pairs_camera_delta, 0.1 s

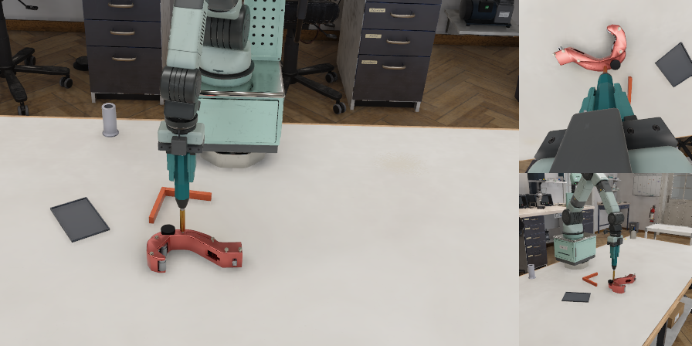R -173 3 1577, -5 83 56, -100 -7 1, 32. Camera 1091, 5 -83 -56

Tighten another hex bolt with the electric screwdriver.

position x=+0 y=+5 z=+5 rotation rx=+0.1 ry=+0.0 rz=+0.0 grip=-32
